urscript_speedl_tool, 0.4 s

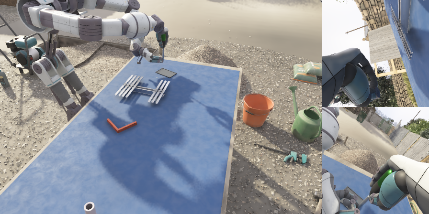R 25 676 1689, 9 98 18, 42 -20 89, 17, tips 21 38 153, 34 74 154, 10 77 154. L 34 806 1689, 98 18 -4, -1 28 96, 0, tips 24 -50 133, 28 -64 135, 9 -54 84. Base. Camera 968, 1 59 81, 100 -2 0

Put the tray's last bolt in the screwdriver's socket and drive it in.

speedl(in_tool([0.000, 0.005, 0.001, 0.01, -0.14, 0.56]), a=5) # right
rq_move(250) # right
set_thumb([0.000, 0.000, 0.000]) # right
set_index([0.000, 0.000, 0.000]) # right
set_middle([-0.001, 0.001, 0.002]) # right
speedl(in_tool([0.000, 0.000, 0.000, 0.00, 0.00, 0.00]), a=5) # left
rq_move(255) # left
set_thumb([0.000, 0.000, 0.000]) # left
set_index([0.000, 0.000, 0.000]) # left
set_middle([0.000, 0.000, 0.000]) # left
set_base([0.000, 0.000, 0.000])
